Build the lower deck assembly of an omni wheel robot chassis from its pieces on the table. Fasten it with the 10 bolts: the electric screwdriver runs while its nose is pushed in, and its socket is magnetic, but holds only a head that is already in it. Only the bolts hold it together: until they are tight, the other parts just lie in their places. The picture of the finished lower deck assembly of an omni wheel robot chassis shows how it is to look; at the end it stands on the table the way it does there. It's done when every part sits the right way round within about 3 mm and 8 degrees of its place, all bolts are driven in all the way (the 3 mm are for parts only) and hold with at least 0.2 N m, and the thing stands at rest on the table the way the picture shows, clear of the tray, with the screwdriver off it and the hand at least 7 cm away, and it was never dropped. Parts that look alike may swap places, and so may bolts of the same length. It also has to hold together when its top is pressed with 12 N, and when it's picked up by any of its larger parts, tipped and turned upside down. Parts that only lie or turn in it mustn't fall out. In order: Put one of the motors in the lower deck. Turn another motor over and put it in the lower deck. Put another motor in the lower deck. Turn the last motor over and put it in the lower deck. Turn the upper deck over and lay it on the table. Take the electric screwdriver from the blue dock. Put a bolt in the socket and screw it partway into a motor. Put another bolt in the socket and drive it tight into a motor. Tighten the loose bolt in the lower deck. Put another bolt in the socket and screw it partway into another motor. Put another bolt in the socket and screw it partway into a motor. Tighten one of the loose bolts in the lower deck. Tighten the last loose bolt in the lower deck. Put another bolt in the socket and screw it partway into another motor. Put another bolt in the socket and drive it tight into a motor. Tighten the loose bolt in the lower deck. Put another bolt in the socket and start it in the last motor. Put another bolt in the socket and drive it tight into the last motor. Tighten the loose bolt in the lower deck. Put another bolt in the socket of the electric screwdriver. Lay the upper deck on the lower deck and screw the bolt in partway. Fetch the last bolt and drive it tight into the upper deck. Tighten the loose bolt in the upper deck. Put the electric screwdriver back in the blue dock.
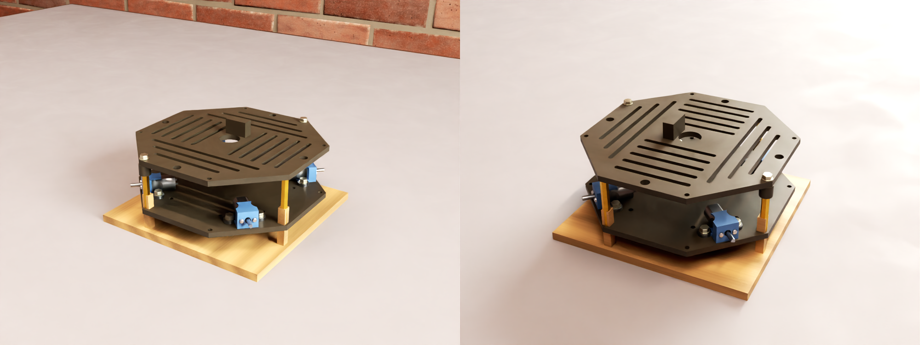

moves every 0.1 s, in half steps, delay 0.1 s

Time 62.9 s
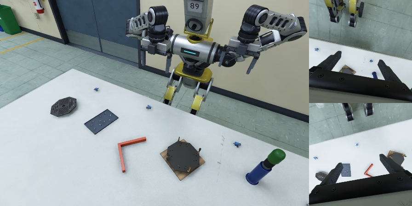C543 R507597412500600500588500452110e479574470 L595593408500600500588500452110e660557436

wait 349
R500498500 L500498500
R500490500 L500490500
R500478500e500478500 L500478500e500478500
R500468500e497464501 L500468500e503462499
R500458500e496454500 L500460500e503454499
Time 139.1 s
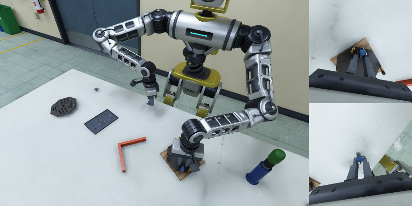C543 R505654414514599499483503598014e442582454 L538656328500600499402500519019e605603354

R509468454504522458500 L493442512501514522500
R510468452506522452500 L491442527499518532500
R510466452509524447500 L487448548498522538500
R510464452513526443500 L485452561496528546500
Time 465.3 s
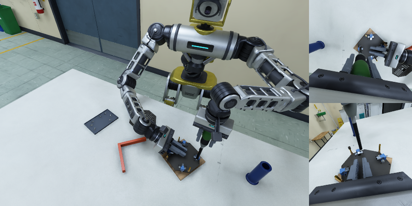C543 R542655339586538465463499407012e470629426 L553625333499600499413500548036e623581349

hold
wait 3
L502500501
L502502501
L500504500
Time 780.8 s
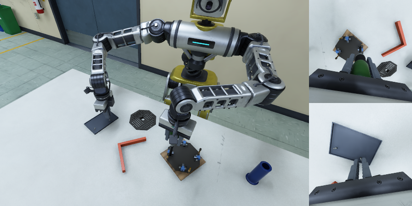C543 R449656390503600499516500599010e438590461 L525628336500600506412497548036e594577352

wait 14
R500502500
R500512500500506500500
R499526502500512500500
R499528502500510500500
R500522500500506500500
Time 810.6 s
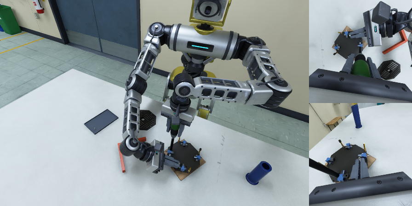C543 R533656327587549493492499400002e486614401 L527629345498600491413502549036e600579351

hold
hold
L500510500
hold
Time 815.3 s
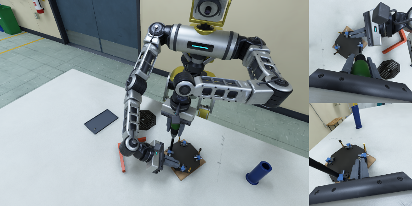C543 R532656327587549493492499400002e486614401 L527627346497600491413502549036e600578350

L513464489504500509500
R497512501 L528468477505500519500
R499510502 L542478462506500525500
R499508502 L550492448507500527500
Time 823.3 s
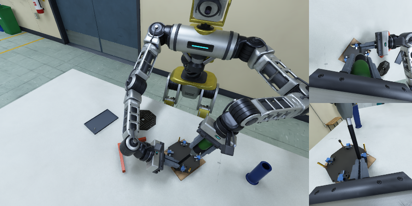C543 R533656327587549492491499400003e485614401 L544627326460592501420465548036e632587352

R502508501 L499500502
R502506501 L500496500
hold
hold
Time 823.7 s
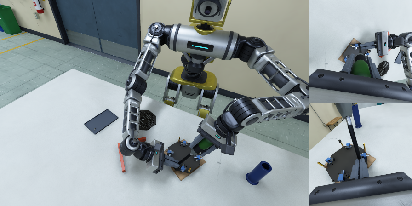C543 R532656327587549493492500400002e485614401 L544626326460592501420465548036e632587352

L499500502
hold
Le496522502
Re497496498
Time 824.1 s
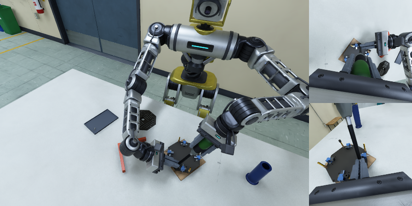C543 R532656327587549493492500400002e485614401 L544626326460592501420465548036e633587352

hold
hold
hold
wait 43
R500506500502500501514
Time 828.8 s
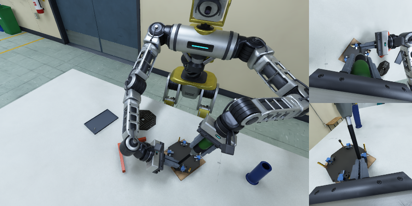C543 R532656327587549493492500400002e485614401 L544626326460592501420465548036e632589352

R502508501502500501511
hold
hold
hold
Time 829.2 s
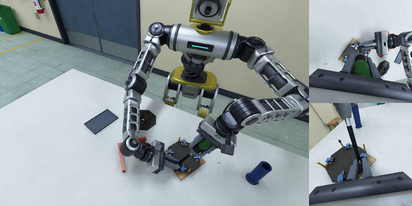C543 R533656327587549493492500400013e485613401 L544627326460592501420464548036e632590352

L501496498
L504492498
L508482498
L510470499499500497500
L514460497500500493500
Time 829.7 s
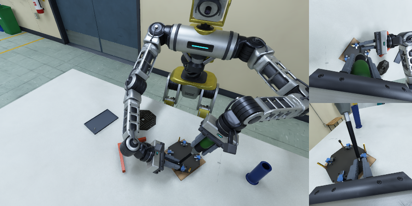C543 R533656327587549493492500400013e485613401 L546624326460592501420465548036e633589352

L516456496500500488500
R493498503 L525464494499500486500
R486486503 L533476492498500485500
R479468504509506505500 L538486490498500485500
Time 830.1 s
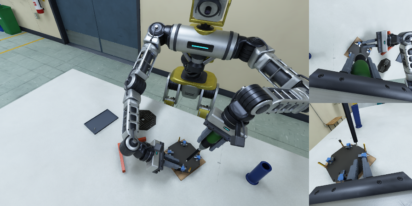C543 R532656327586550493492500400013e485614401 L550616325469595501417472549036e632583351

R473456510520512510511 L541490490499500486500
R467464524531520514500 L544494489500500484500
R465478542539526516500 L544496489499500483500
R465490558543530519500 L542496488498500485500
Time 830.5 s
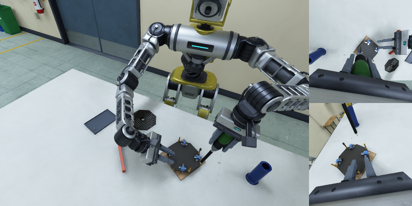C543 R526648331581558493479516404024e475612405 L560614322481598500414483549036e633580351

R467500567546536521500 L544496489498500485500
R465504570549544523500 L545498487499500483500
R464504572552550526500 L542498488499500486500
R464504572552558529500 L537498489500500488500
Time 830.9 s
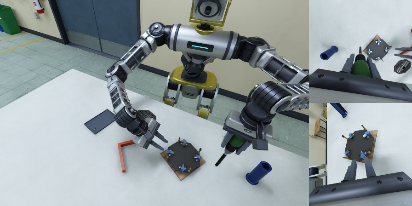C543 R518648345567574493447541426024e461611417 L569614320493600499413494549036e635578352

R464502572551564531500 L530498492499500490500
R461502572549570532500 L518498497
R461502572544574531500 L507498500499500497500
R462502571537574532500
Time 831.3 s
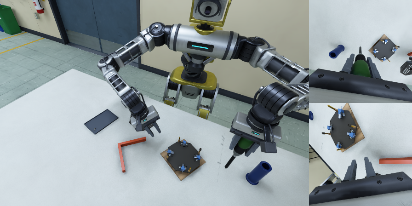C543 R509648361544589495412542479024e451604426 L575614318498600499413499549036e637577352

R462502571531572530500
R462502571525570529500
R462500571519564527500
R464500572515558525500
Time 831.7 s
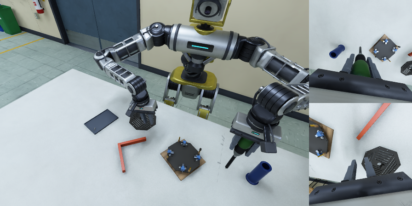C543 R501649377520598497409520537024e445600434 L575614318499600498413500549036e637576352

R465502570512552523500
R468502565507546520500
R473504556504538516500
R483512536503524511500
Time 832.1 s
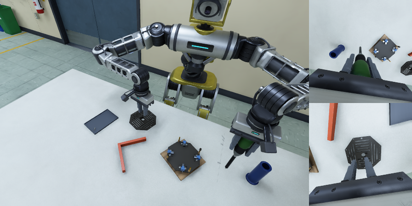C543 R493649392503600498428503569024e441597443 L575614318499600499413500549036e637576352

R492522514502510504500
R499518502
R500508500
R500502500500500500500
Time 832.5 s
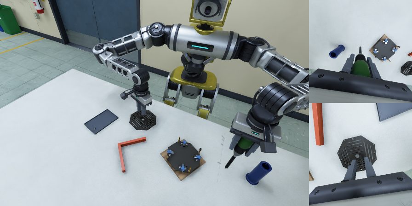C543 R492652395500600500433500574024e440597446 L575614318499600498413500549036e637576352

R500500500
hold
hold
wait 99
R500508500
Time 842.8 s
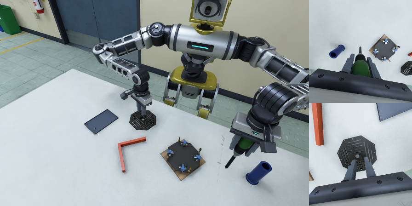C543 R492652395500600500433500575024e440597446 L575614318499600498413500549036e637576352

R500526500
R500536500
R499532502500498500500
R499526502
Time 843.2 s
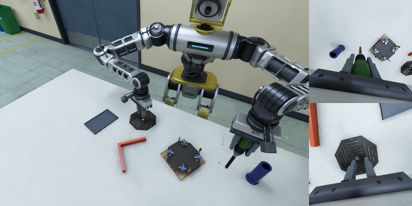C543 R492658395500600500433500574024e441599446 L575614318499600498413500549036e637576352

R500524500
R500518500
R500508500
R500502500500500500476
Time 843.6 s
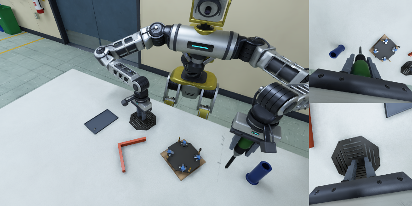C543 R492663395500600500433500574024e442601447 L575614318499600498413500549036e637576352

hold
hold
hold
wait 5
Re510528511
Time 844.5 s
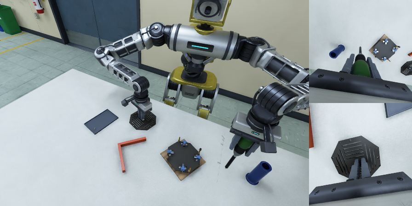C543 R492663395500600500433500574007e442601447 L575614318499600498413500549036e637576352

hold
hold
L500498500
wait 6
R500488500
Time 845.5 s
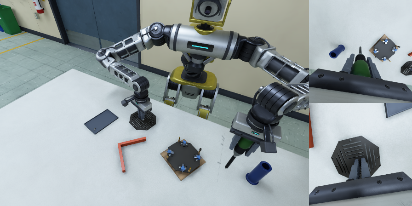C543 R492663395500600500433500574007e443605448 L575614318499600498413500549036e637576352

R502468501
R506450494500492500500
R513438482500478500500
R530440462500468500500
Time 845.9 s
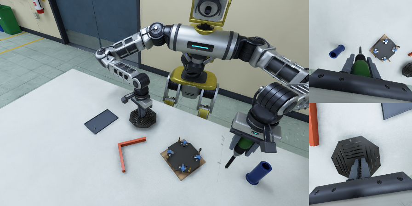C543 R492656395500600500431500572007e442603447 L575614318499600498413500549036e637576352

R546448443500464500500
R555456432500458500500
R558458427500450500500e539478400
R559464426500446500500e541462405
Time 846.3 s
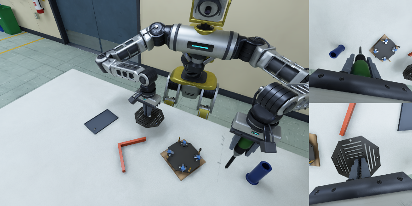C543 R503643381500600500411500546007e450601424 L575614318499600498413500549036e637577352

R557468425498442499500
R557476425498440499500e548460424
R557486425498438499500
R557492425498442499500
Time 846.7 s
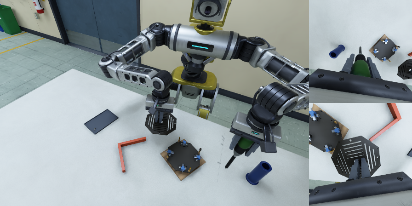C543 R514638367500600500400500508007e458594410 L575614318499600498413500549036e637577352

R560500424498446499500
R561508422497450501500
R559512421497456501500
R555516428498464499500
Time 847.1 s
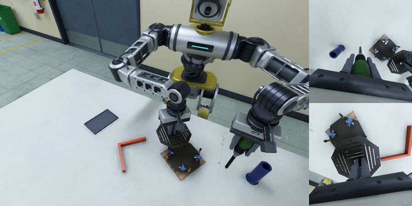C543 R527637350499600500406499466007e474591397 L575614318499600498413500549036e637577352

R545522441498470499500
R531528460498480499500
R512534484498492499500
R499528497498498499500
